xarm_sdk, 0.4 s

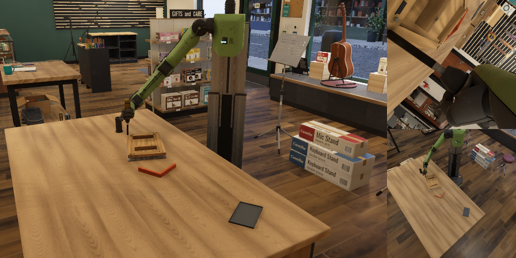R 466 -577 162, 78 -62 -3, 61 78 -12, 0, tips 35 65 102, 20 39 66, 6 38 66, -9 36 59. Base. Camera 2177 139 750, -93 -15 -34, -17 99 1
arm.set_servo_cartesian([466.4, -576.7, 162.4, -102.8, 83.2, -141.2])
arm.set_gripper_position(0)
arm.move_thumb(35.0, 64.6, 102.2)
arm.move_index(20.3, 38.9, 65.9)
arm.move_middle(5.8, 37.9, 65.5)
arm.move_ring(-9.5, 35.6, 59.3)
base.move(0.0, 0.0, 0.0)

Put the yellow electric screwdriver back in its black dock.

arm.set_servo_cartesian([478.3, -551.8, 161.9, -87.2, 71.3, -125.1])
arm.move_thumb(34.7, 65.4, 101.7)
arm.move_index(20.9, 47.0, 57.0)
arm.move_middle(4.8, 46.0, 59.5)
arm.move_ring(-10.5, 43.3, 53.1)
